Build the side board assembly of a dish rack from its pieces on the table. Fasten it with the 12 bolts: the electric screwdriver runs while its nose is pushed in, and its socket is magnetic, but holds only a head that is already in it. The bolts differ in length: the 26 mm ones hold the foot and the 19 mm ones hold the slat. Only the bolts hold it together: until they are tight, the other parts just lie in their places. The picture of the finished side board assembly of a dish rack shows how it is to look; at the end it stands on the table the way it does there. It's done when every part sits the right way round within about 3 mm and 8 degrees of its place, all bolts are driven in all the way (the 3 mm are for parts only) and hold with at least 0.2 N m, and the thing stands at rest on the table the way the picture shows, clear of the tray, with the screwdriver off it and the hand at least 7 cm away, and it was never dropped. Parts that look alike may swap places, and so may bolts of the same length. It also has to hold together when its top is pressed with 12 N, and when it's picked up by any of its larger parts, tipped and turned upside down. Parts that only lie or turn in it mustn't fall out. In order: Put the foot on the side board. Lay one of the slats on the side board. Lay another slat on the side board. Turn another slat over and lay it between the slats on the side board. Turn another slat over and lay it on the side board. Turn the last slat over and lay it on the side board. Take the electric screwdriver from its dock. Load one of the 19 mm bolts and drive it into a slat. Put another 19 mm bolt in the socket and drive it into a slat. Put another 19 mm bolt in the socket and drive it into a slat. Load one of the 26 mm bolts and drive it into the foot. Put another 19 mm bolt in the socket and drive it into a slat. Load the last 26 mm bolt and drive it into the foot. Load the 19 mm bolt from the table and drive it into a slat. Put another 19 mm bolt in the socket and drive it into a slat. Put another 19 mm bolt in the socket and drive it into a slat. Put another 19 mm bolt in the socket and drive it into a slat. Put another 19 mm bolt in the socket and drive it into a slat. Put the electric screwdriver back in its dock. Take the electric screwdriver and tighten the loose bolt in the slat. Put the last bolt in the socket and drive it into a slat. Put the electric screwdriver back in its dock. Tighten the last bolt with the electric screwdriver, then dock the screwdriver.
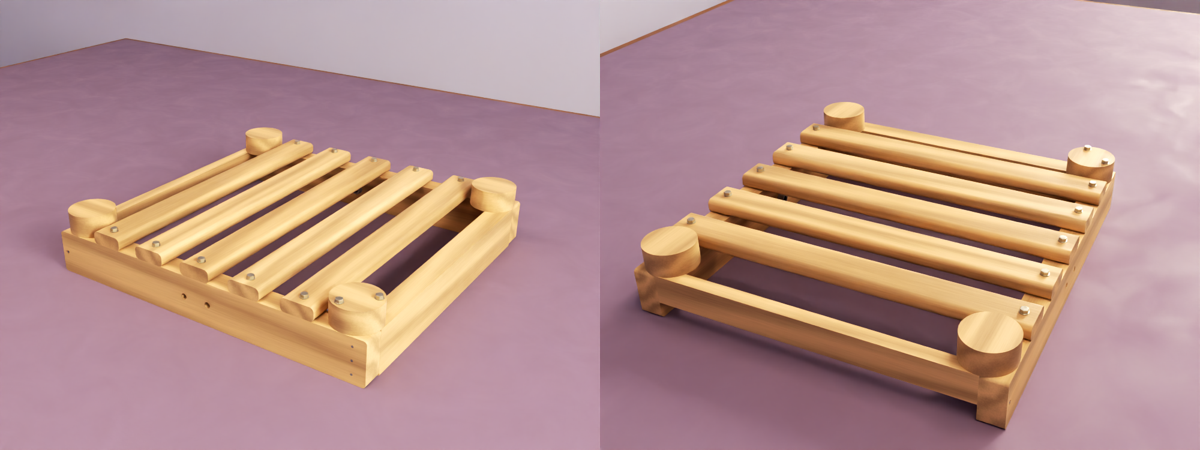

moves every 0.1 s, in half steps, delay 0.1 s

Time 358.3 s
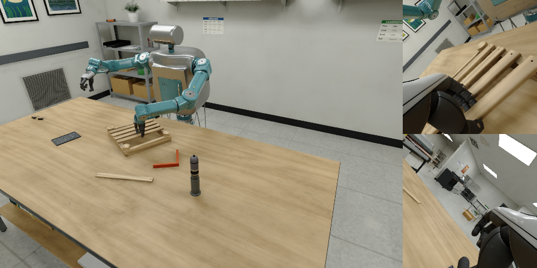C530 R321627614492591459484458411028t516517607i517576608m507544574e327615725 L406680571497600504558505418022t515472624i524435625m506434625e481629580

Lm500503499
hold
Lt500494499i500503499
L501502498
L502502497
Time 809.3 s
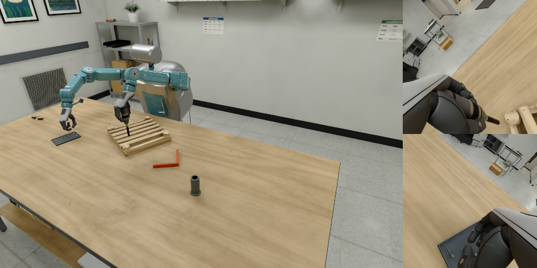C530 R294679590518598505468511406001t518535606i518559608m506543574e298618681 L400635533507600506550491586025t519473624i523433624m506433623e468604591

hold
hold
hold
hold
hold
hold
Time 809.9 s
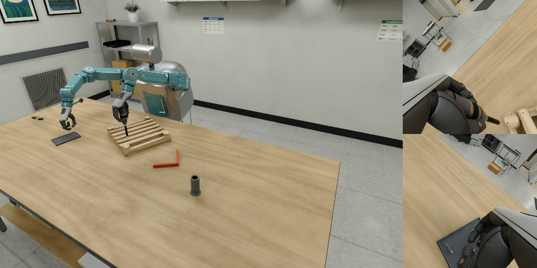C530 R294679591519598505467511406001t518535606i518559608m506543574e299618683 L399635533507600505551492586025t519473624i523433624m506433623e467604589

hold
hold
hold
hold
hold
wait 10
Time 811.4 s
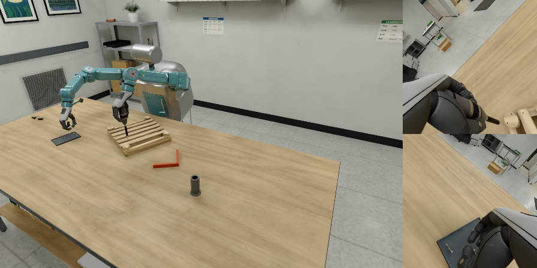C530 R294679591519598505467511406001t518535606i518559608m506543574e299618683 L399635533507600505551492586025t519473624i523433624m506433623e467604589

hold
hold
hold
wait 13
Lt500469487
hold
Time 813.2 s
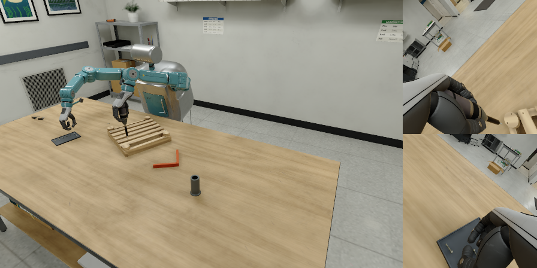C530 R294679591519598505467511406001t518535606i518559608m506543574e299618683 L399635533507600505551492586025t519473624i523433624m506433623e467604589

hold
Lt501469488
hold
L496518499
L488552500
L489558498
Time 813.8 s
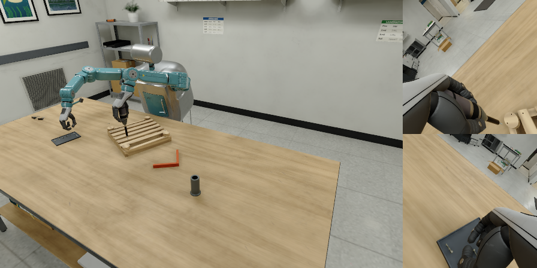C530 R294679591519598505467511406001t518535606i518559608m506543574e299618683 L398636533507600505551492586025t519473624i523433624m506433624e467605589

L496534499
L500510500
L500502500
L501504498
hold
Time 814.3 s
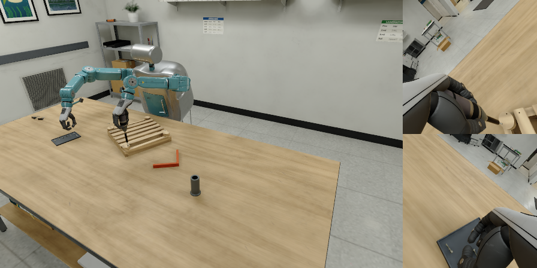C530 R294679591519598505467511406001t518535606i518559608m506543574e299618683 L397645533507600505551492586025t519473624i523433624m506433624e468609587

L501502498
L498502499
hold
hold
hold
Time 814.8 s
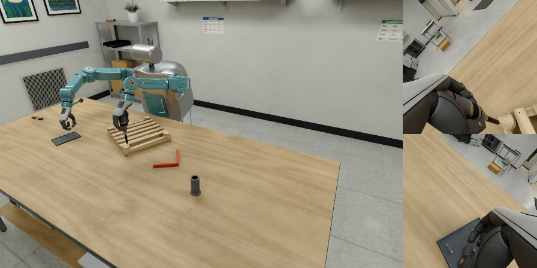C530 R294679591519598505467511406001t518535606i518559608m506543574e299618683 L397646532507600506551491586025t519473624i523433624m506433624e467610587

hold
L500498500
hold
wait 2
L502500501
L501504503
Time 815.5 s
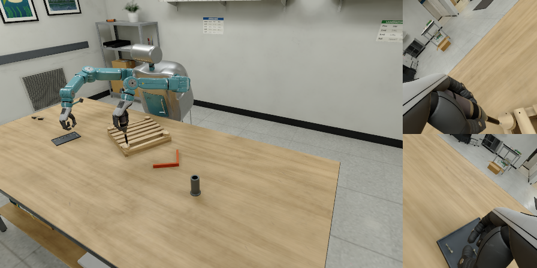C530 R294679591519598505467511406001t518535606i518559608m506543574e299618683 L397646532507600506551492586025t519473624i523433624m506433624e467610587

L501510503
L502514501
L502514501
L497508501
L496504499
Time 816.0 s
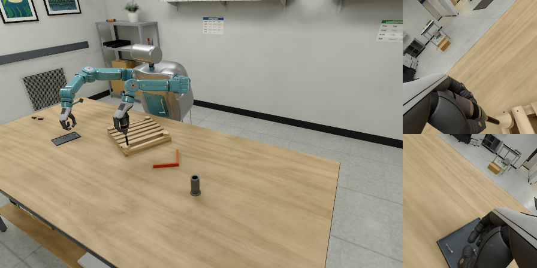C530 R294679591519598505467511406001t518535606i518559608m506543574e299618683 L397650533507600506551492586025t519473624i523433624m506433624e469611587

L498502499
L504502498
L503502502
L499502504m500515492
L497504501
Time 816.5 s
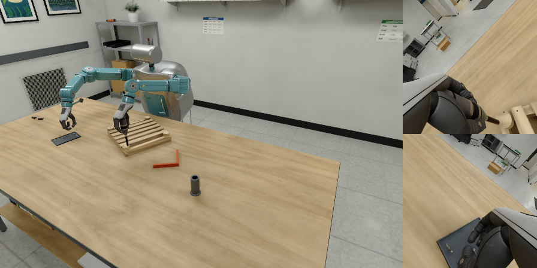C530 R294679591519598505467511406001t518535606i518559608m506543574e299618683 L397650533507600505551492586025t519473624i523433624m506433623e469611587

L499504497
L503504499
L504504501
L502504501
L497504501
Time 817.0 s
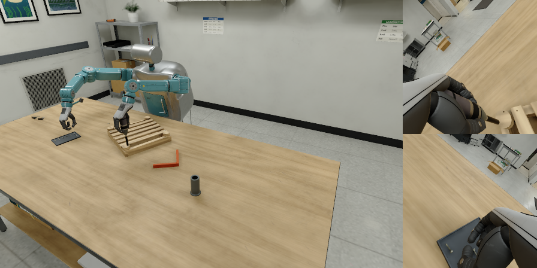C530 R294679591519598505467511406001t518535606i518559608m506543574e299618683 L397650533507600505551492586025t519473624i523433624m506433623e469612587

L497506501
L500510500
L500512500
L500514500
L498514499
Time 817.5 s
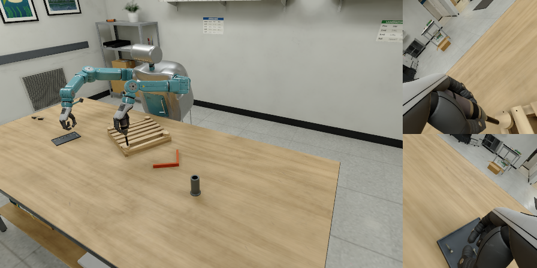C530 R294679591519598505467511406001t518535606i518559608m506543574e299618683 L397651533507600505551492586025t519473624i523433624m506433623e469612587

L499514497
L501514498
L501514498e503498499
hold
hold
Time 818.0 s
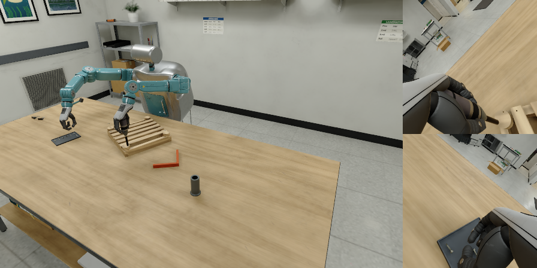C530 R294679591519598505467511406001t518535606i518559608m506543574e299618683 L397651533507600505551492586025t519473624i523433624m506434623e469612587

L500514500
hold
hold
hold
hold
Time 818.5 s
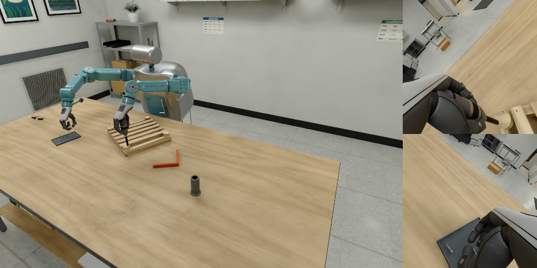C530 R294679591519598505467511406001t518535606i518559608m506543574e298618683 L397651533507600505551492586025t519473624i523433624m506433623e469611587

hold
hold
L501514498
hold
hold
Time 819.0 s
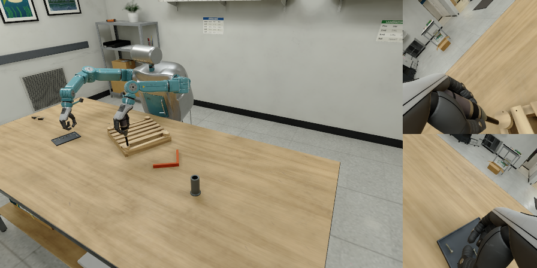C530 R294679591519598505467511406001t518535606i518559608m506543574e298618683 L397652533507600505551492586025t519473624i523433624m506433623e469611587

hold
L500514500
hold
hold
Lm500515493
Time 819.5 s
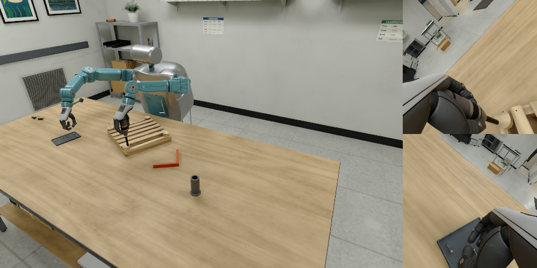C530 R294679591519598505467511406001t518535606i518559608m506543574e298618683 L397652533507600505551492586025t519473624i523433624m506433623e469612587

hold
hold
hold
hold
hold
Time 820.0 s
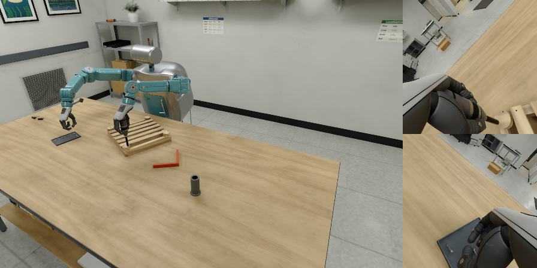C530 R294679591519598505467511406001t518535606i518559608m506543574e298618683 L397652533507600505551492586025t519473624i523433624m506433623e469612587

hold
L500516500
L501518498
L501520498
L501522498
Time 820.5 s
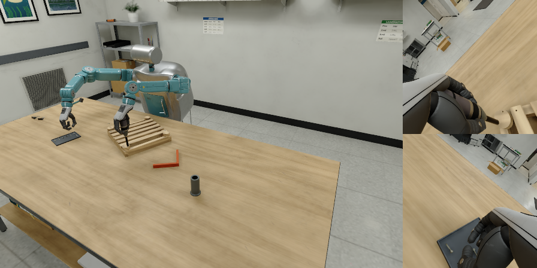C530 R294679592518598505467511406001t518535606i518559608m506543574e298618683 L397652533507600505551492586025t519474624i523433624m506433623e469612586

L501524498
L501526498
Lt501466485i498514496m499513495
hold
hold
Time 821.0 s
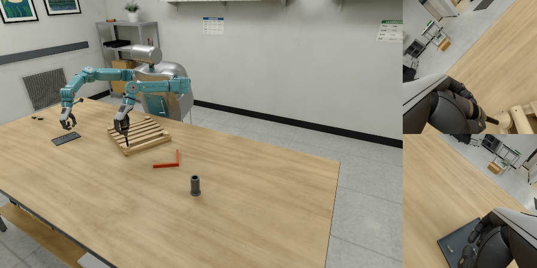C530 R294679592519598505467511406001t518535606i518559608m506543574e298618683 L397652533507600505551492586025t519473624i523433624m505434623e469612586

hold
hold
hold
hold
hold
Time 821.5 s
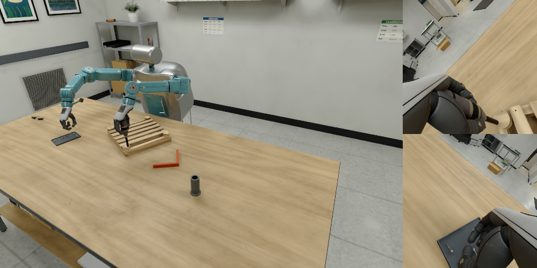C530 R294679592519598505467511406001t518535606i518559608m506543574e298618683 L397652533507600505551492586025t519473624i523433624m505434623e469612586

hold
hold
L501524498
L501526498
hold
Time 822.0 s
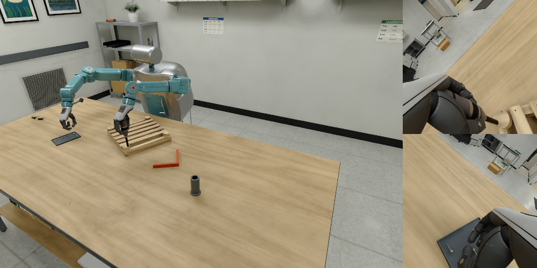C530 R294679592518598505467511406001t518535606i518559608m506543574e298618683 L397653533507600505551492586025t518473624i523433624m505434624e469612586

hold
hold
hold
hold
hold
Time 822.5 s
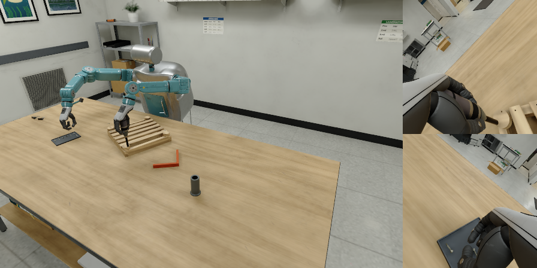C530 R294679592519598505467511406001t518535606i518559608m506543574e298618683 L397653533507600505551492586025t518473624i523433624m505434624e469612586

hold
hold
hold
L499522497t499467486
hold
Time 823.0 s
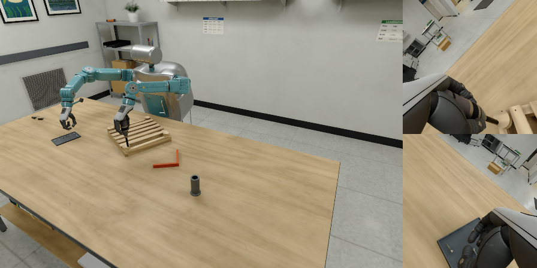C530 R294679592518598505467511406001t518535606i518559608m506543574e298618683 L397653533507600505551492586025t519473623i523433624m505434624e469612586

hold
hold
hold
hold
hold
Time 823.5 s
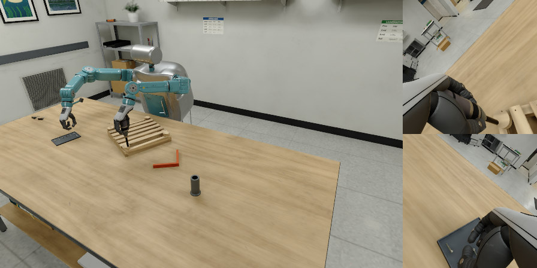C530 R294679592518598505467511406001t518535606i518559608m506543574e298618683 L397653533507600505551492586025t519473623i523433624m505434624e469612586

hold
hold
hold
hold
hold
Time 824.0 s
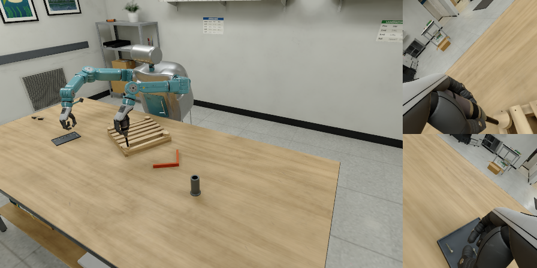C530 R294679592518598505467511406001t518535606i518559608m506543574e298618683 L397653533507600505551492586025t519473623i523433624m505434624e469612586

L501512498501494498500
L501498498501486498500
L501490498500490500500i499515495
L502490501500502500500
L502490501
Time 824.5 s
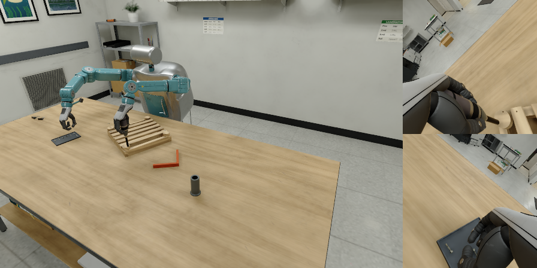C530 R294679591519598505467511406001t518535606i518559608m506543574e298618683 L397652533507600506546491588025t519473623i523433624m505434624e468611587

L500486500499500502500
hold
L500494500500498500500
hold
hold
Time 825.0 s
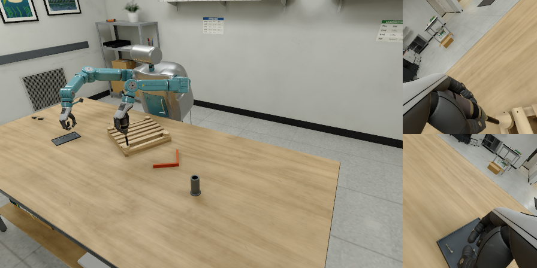C530 R294679591519598505467511406001t518535606i518559608m506543574e298618683 L397650533507600506546492588025t519473623i524433624m505433624e469611587

Lt501467486
hold
hold
hold
hold
hold
hold
hold
Li498516495
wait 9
Lt502467486
L500494500m501513494
R500502500 L500490500
R499508502 L499482502
R501516503 L499474502
